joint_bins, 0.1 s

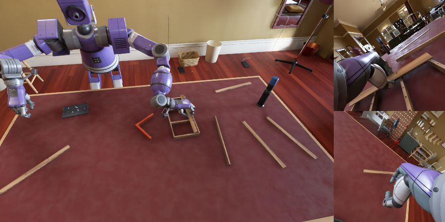R joints 95 71 -50 122 62 -81 46, 512 -279 172, -1 0 -100, 100 0 -1, 16, tips 17 25 107, 17 69 108, 6 44 74, -10 40 66. L joints -62 132 67 71 39 -95 124, 577 519 40, 1 44 -90, -1 -90 -44, 15, tips 15 -30 124, 23 -60 125, 6 -61 125, -10 -43 56. Torso joints 324. Base. Camera 1202 222 789, -66 17 -73, 23 97 2

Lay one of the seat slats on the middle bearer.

128 128 128 128 128 128 128 42 128 128 128 128 128 128 128 128 128 128 128 128 132 131 119 125 134 132 131 1 128 128 128 128 128 128 128 128 128 128 128 128 128 128 128 128
